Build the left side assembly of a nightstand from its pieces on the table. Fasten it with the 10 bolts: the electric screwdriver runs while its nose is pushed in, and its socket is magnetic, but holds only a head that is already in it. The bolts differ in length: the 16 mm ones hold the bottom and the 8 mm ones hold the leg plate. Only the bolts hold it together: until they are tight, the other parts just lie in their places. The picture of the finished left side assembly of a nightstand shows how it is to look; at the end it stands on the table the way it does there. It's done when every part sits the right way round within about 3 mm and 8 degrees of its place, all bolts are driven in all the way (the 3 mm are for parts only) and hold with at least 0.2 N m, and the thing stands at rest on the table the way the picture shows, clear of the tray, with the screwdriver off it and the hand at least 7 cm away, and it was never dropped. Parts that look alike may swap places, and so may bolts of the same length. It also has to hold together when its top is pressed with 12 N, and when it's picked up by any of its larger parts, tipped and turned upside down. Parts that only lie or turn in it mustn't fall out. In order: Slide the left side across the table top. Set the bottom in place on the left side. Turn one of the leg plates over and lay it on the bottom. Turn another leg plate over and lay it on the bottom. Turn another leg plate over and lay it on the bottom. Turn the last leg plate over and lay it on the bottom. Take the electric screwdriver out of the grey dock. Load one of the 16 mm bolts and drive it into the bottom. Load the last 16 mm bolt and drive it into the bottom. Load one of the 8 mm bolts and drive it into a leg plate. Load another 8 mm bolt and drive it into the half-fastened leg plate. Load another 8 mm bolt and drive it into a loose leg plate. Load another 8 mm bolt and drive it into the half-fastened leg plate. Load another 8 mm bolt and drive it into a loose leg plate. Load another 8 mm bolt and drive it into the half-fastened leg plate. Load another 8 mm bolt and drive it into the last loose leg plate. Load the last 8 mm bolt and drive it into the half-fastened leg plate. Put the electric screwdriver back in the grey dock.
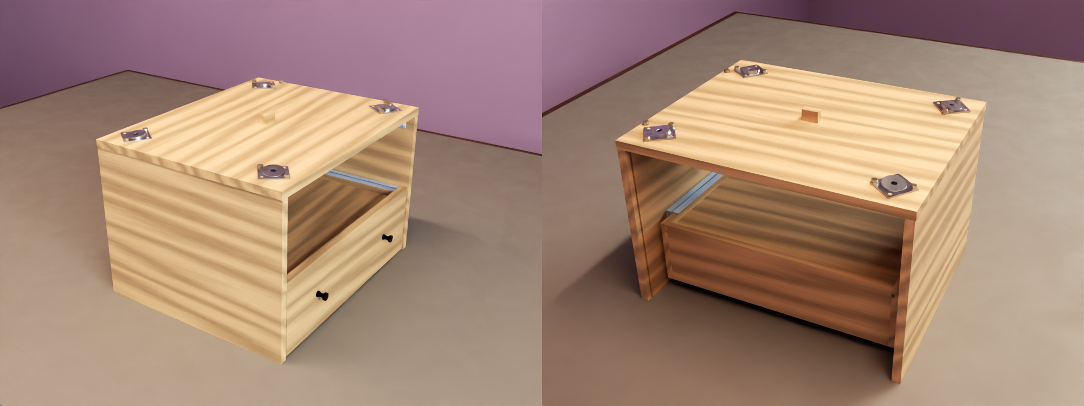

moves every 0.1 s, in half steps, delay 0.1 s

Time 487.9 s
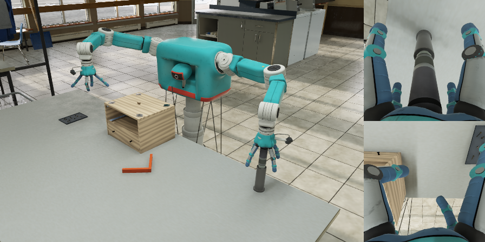C525 R373639660500600500496500600062t500462618i595500610m500538618r404500608e384583732 L581668520501600499538499408126t500573623i573500623m500427623r427500623e603602589

L501500502
L501506502
L500512500
L500514500
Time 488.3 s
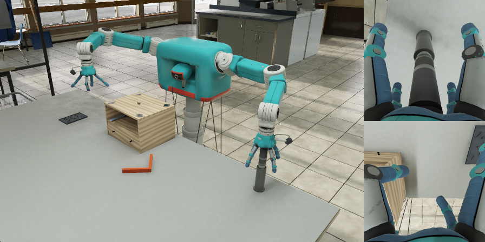C525 R373639660500600500496500600062t500462618i595500610m500538618r404500608e384583732 L581668520501600499538498408126t500573623i573500623m500427623r427500623e603602589

L501514502
hold
hold
hold
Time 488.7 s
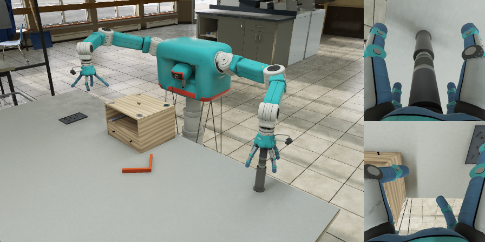C525 R373639660500600500496500600062t500462618i595500610m500538618r404500608e384583732 L581668520501600498538498408126t500573623i573500623m500427623r427500623e603602589

hold
hold
Lt500497500i497500500m500503500r503500500
Lt500495500i495500500m500505500r505500500
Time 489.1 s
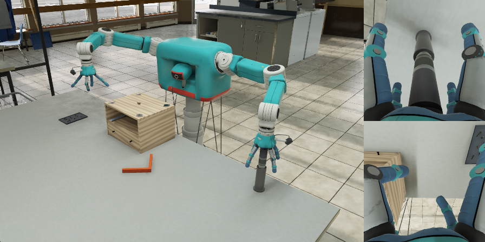C525 R373639660500600500496500600062t500462618i595500610m500538618r404500608e384583732 L581668520501600498538498408126t500573623i573500623m500427623r427500623e603602589

hold
Lt500496500i496500500m500504500r504500500
Lt500497500i496500500m500504500r504500500
Lt500497500i496500500m500504500r504500500
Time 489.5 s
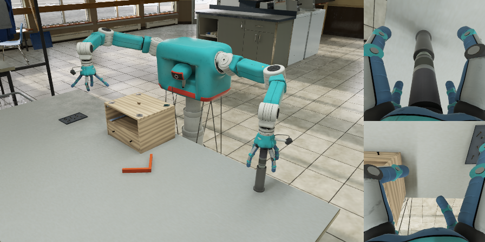C525 R373639660500600500496500600062t500462618i595500610m500538618r404500608e384583732 L581668520501600498538498408121t500567624i567500623m500433624r433500624e603602589

Lt500497500i496500500m500504500r504500500
Li496500499m500503499r504500499
Lt500497499i496500499m500503499r503500499
Li496500500m500504500r504500500
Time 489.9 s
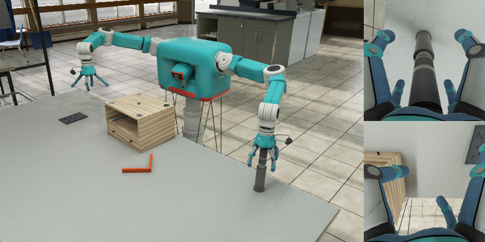C525 R373639660500600500496500600062t500462618i595500610m500538618r404500608e384583732 L581668520501600498538498408111t500563624i561500623m500439623r439500623e603602589

Lt500497500i495500500m500505500r505500500
Lt500496500i494500500m500505500r505500500
Lt500496500i495500500m500505500r505500500
Lt500496500i495500500m500505500r505500500
